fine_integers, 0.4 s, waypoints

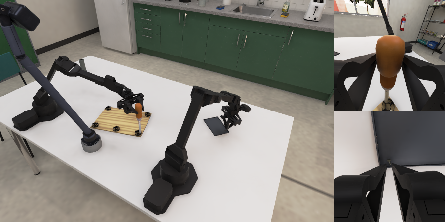R 490 -578 786, -1 0 -100, 65 76 0, 10. L 197 -181 939, -38 -91 -16, -93 38 2, 37. Camera -491 -757 1633, 68 40 -62, 52 -86 0
49031,-57843,78632,-10922,-29374,-13,959,19661,-18076,93863,10198,-14960,8434,3661

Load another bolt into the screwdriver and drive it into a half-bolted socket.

49043,-57875,78555,-10693,-29462,24,959,19732,-18172,93426,10186,-14968,8385,3160
